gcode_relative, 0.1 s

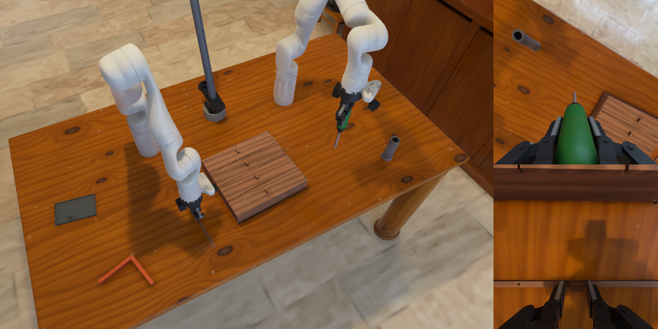R 448 -276 792, 0 0 -100, 100 8 0, 30. L 480 290 1063, 1 1 -100, 50 -86 -1, 37. Camera 1078 -391 1966, -51 27 -82, 45 89 1

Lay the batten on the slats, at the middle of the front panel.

T1 G91 G1 X-0.1 Y0.0 Z-0.4 A0.0 B0.0 C0.0 S0.0
T2 G91 G1 X0.0 Y0.0 Z0.0 A0.0 B0.0 C0.0 S0.0
